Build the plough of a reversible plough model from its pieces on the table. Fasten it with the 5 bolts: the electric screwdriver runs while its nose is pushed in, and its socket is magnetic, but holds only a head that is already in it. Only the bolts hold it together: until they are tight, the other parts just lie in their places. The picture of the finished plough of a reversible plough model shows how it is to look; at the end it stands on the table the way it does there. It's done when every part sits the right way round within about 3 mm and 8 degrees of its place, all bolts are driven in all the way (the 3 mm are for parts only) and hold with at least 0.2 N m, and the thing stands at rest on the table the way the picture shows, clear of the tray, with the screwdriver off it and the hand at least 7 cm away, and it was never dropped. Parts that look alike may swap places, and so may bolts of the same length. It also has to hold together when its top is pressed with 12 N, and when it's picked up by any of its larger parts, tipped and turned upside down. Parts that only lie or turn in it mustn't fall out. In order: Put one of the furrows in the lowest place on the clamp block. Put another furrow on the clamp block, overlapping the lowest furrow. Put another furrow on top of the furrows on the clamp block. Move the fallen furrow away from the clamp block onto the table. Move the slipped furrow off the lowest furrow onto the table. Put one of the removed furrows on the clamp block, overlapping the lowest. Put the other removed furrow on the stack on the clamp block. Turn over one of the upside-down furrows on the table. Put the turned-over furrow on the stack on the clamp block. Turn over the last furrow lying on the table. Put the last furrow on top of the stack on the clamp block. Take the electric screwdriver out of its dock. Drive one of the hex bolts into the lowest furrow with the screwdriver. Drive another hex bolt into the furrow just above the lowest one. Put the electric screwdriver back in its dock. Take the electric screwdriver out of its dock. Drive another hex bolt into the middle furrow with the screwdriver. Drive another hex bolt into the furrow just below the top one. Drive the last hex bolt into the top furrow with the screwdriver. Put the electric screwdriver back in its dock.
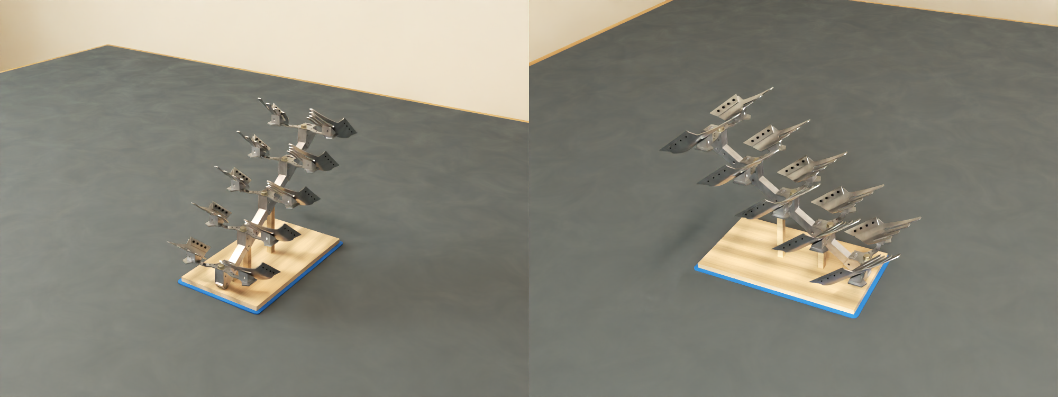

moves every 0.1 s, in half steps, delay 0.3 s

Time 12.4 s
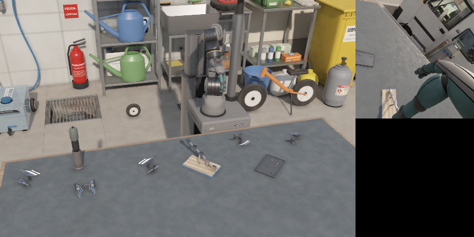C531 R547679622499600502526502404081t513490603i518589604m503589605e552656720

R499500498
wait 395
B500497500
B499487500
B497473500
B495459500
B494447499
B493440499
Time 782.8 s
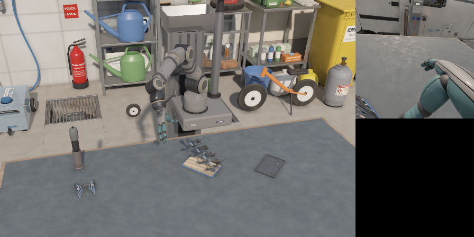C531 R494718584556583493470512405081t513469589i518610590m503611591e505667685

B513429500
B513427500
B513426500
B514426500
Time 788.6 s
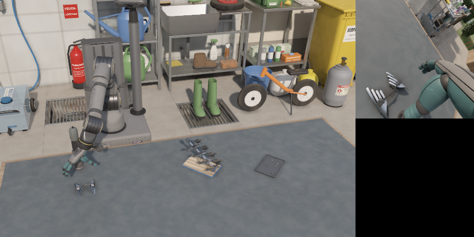C531 R403747554514598511411517459081t513480598i518602597m503602598e420663634

R502512501493504510500t499500500
Rt500502501
Rt500510504i500492503m500495501
Rt501521506i499485505m500491502
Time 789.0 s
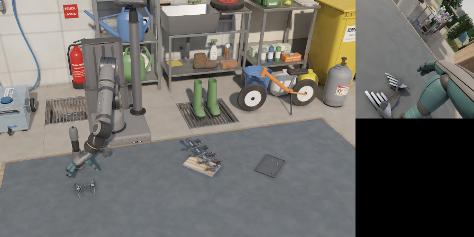C531 R403752555503600502407503463081t513481598i518596600m504597601e424664634

Rt501523505i499484504m500491502
Rt500492497i500507497m500504499
hold
hold
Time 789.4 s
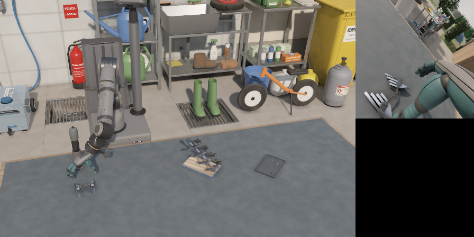C531 R403752555501600501407501463081t513494603i517586604m504591602e425664634

hold
Rm500501500
Ri500501500
hold
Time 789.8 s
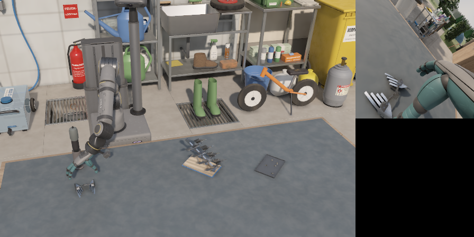C531 R403752555501600501407501463081t513484600i518595600m504596601e425664634

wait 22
R499506498
R498514499
R496526499
R492538502
R492544502
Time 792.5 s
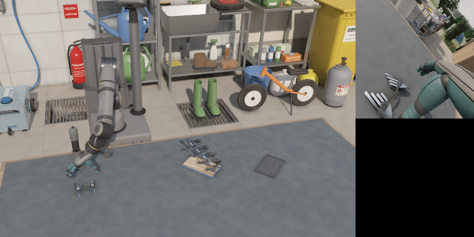C531 R403753555501600501407501463081t513482599i518596600m504597601e425664634

R494546500
R496542499
R498538501
R501532502
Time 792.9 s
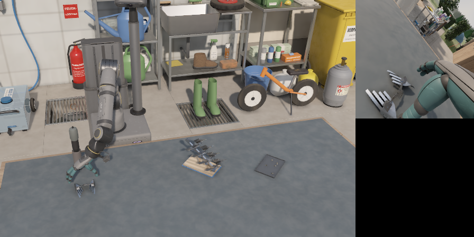C531 R402758555501600501407501463081t513482599i518596600m504597601e426665632

R501524502
R500514500
hold
hold
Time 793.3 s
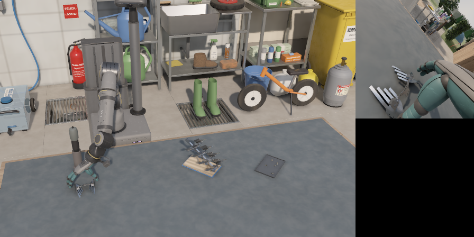C531 R402764555501600501407501463081t513482599i518596600m504597601e427667628

hold
R500500500
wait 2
Rt500501501i500499501m500499501
Rt500507504i500493504m500493504
Rt500508504m500495502
Rt500505502i500496502m500498501
Rt500505501i500497501m500498501
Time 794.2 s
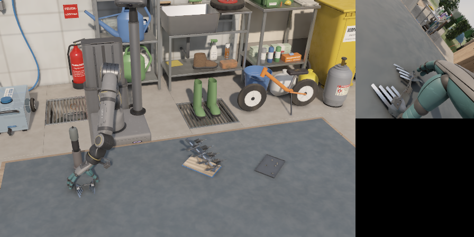C531 R402766555501600501407501463081t513482599i518596600m504596601e428668628

hold
hold
hold
hold
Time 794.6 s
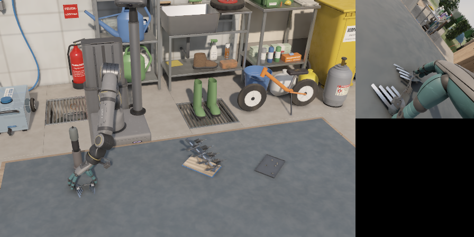C531 R402766555501600501407501463081t513489603i518590604m504592604e428668628

hold
hold
hold
hold
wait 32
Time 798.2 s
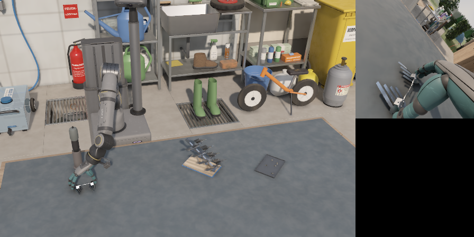C531 R402766555501600501407501463081t513492603i517589604m504590605e428668628

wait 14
R500500500500504500500
R500500500500510500500
R500500500500520500500
R500500500500532500500
R499500498499540498500
R498500501499546498500
R498500501500548500500
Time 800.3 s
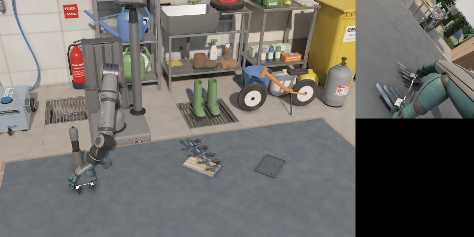C531 R402766555501600501405501469081t513492603i518589604m504590605e428669627

R498500501500550500500
R500500500500550500500
R498500501502550499500
R500500500502550499500
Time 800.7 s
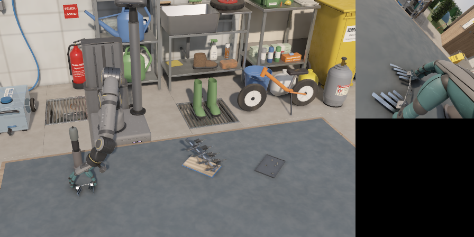C531 R402766555502600500400502493081t513492603i518589604m504590605e429671624

R498500501500550500500
R500500500500550500500
R498500501500550500500
R500500500500550500500
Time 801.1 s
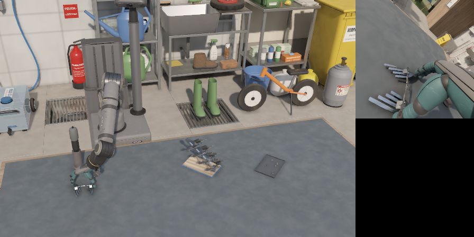C531 R402766555502600500402502521081t513492603i518589604m504590605e430676619

R498500501500550500500
R498500501500550500500
R498500501500550500500
R498500501500550500500
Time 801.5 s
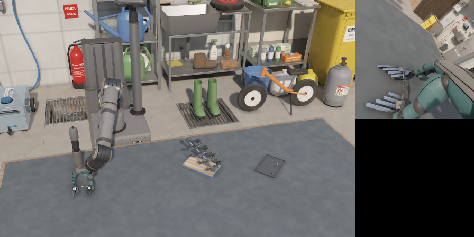C531 R402766555501600499412502547081t513492603i518589604m504590605e430680615

R500500500500550500500
R498500501502550499500
R500500500501550498500
R500500500499550498500
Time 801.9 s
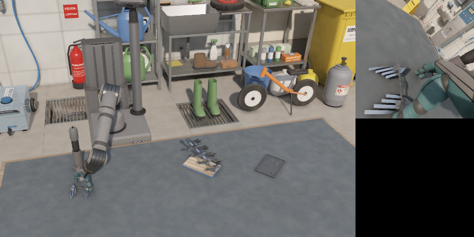C531 R402766556501600499428501569081t513492603i518589604m504590605e429685611

R500500500500550500500
R500500500500548500500
R498498501500548500500
R498498501500540500500
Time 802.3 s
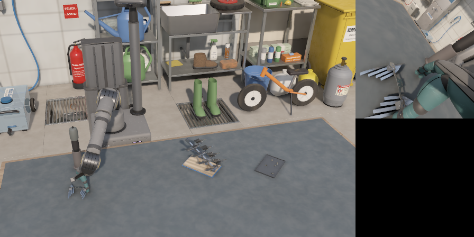C531 R403766556501600499449502586081t513492603i518589604m504590605e426691607

R498500501500532500500
hold
R498500501500510500500
hold
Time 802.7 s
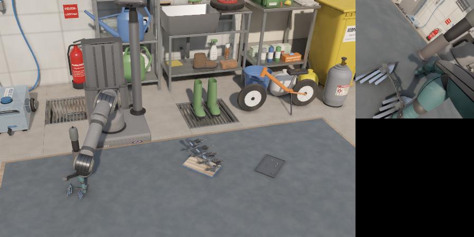C531 R402766556500600498472502596081t513492603i518589604m504590605e423695605

hold
R500500500
hold
hold
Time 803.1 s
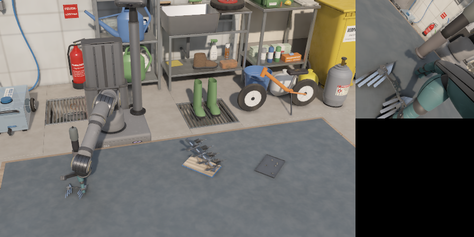C531 R402766556500600498478502598081t512492603i518589604m504590605e422696605

hold
Rt501498500i500501500m500501499
Rt501494498i500504498m500504498
Rt500492497i500506497m500506497
Rt500493497i500506497
Rm500503498
Ri500502499
hold
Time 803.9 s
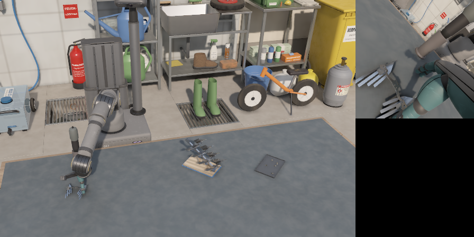C531 R402766556500600498478502598081t513485601i518593602m504595603e422696604

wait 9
R500494500
R499486498
R500470500
R498456501
R499444502
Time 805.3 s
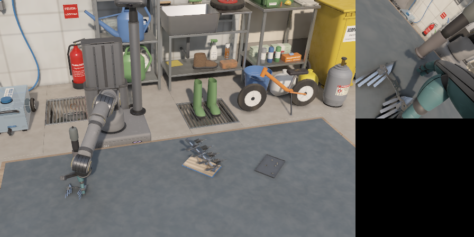C531 R402766556500600498478502598081t513482600i518596600m504596601e422696604

R501440502
R501446502
R500458500
R500474500
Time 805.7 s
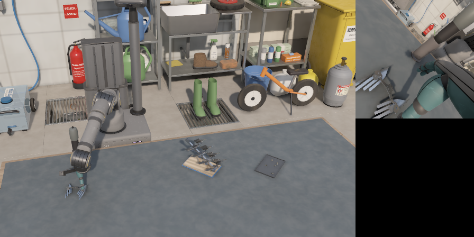C531 R402759556500600498478502598081t513482600i518596600m504596601e421693605

hold
hold
hold
hold
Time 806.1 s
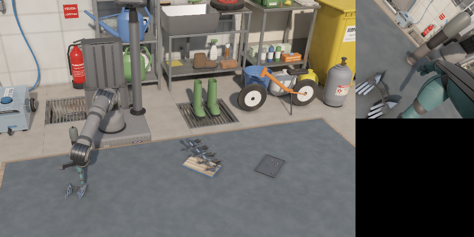C531 R403753556500600498478502598081t513482600i518596600m504596601e421691607

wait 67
R498498499499496498500e492498500
R498498499499492498500
R495498497500484500500
R495500497500474500500
R493500496500464500500
